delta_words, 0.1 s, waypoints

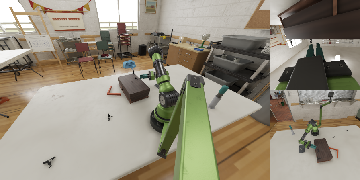R 59 430 783, -99 15 6, -6 3 -100, 12. Camera 561, 0 60 80, 100 0 0

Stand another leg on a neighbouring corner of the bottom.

R right 3 down 3 near 1 tipnear 1 cw 2 tipleft 1
